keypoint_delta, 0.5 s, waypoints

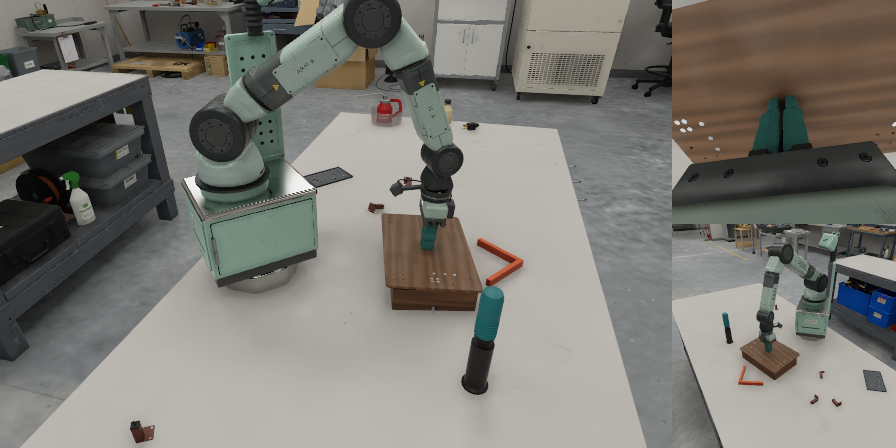R 206 611 908, -5 100 0, 6 0 100, 7. Camera 697, -1 52 85, 100 2 0

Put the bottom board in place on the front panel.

R505501500502499507501499493
